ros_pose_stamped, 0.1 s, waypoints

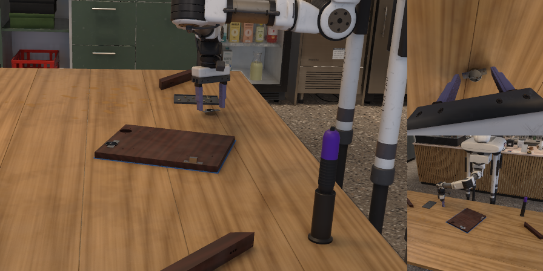R 486 -316 30, -4 8 -100, 91 40 0, 70. Base. Camera 808 1668 591, -14 -94 -31, -99 14 5
pose: {position: {x: 0.4859, y: -0.3158, z: 0.0301}, orientation: {x: -0.545, y: -0.837, z: -0.022, w: 0.038}}
gripper: {position: 0.0698}
base: {forward: 0.0000, left: 0.0000, turn_left: 0.000}

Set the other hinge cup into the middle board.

pose: {position: {x: 0.4851, y: -0.3146, z: 0.0201}, orientation: {x: -0.544, y: -0.838, z: -0.022, w: 0.038}}
base: {forward: 0.0002, left: -0.0005, turn_left: 0.001}
